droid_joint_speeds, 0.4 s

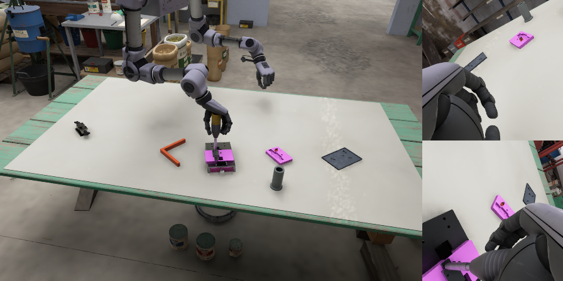R joints -14 -2 116 9 -70 -56, 388 -254 150, 15 -32 -94, 68 72 -13, 40, tips 15 19 124, 23 74 125, 5 74 125, -13 74 122, -34 74 109. L joints -10 18 104 49 -56 -45, 420 269 120, 13 -12 -98, -76 63 -18, 1, tips 15 -35 108, 22 -58 109, 5 -44 74, -11 -40 66, -27 -37 59. Torso joints 605. Base. Camera 801 -1189 827, -34 74 -58, 90 43 1

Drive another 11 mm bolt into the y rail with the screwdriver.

[0.04, 0.05, 0.01, 0.08, -0.12, 0.09, 0.59, 0.000, 0.000, 0.000, 0.000, 0.000, 0.000, 0.000, 0.000, 0.000, 0.000, 0.000, 0.000, 0.000, 0.000, 0.000, 0.00, 0.00, 0.00, 0.00, 0.00, 0.00, 0.99, 0.000, 0.000, 0.000, 0.000, 0.000, 0.000, 0.000, 0.000, 0.000, 0.000, 0.000, 0.000, 0.000, 0.000, 0.000, 0.000, 0.000, 0.000, 0.000]
